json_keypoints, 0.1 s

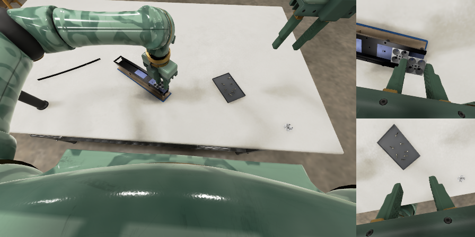R 493 -275 256, -1 1 -100, 0 -100 -1, 46. L 465 86 91, 3 5 -100, -56 -82 -6, 30. Base. Camera 167 3 483, 36 2 -93, 7 -100 0
{"right": {"points": [494.1, -275.5, 376.3, 493.4, -241.7, 256.5, 493.3, -307.5, 256.0]}, "left": {"points": [461.0, 80.6, 211.3, 450.6, 65.9, 90.0, 478.8, 107.1, 92.9]}, "base": [0.0, 0.0, 0.000]}

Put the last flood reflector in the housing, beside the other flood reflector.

{"right": {"points": [494.1, -275.4, 376.3, 493.4, -241.6, 256.6, 493.3, -307.4, 256.1]}, "left": {"points": [456.1, 75.3, 200.3, 451.1, 67.3, 78.5, 476.4, 104.3, 83.4]}}
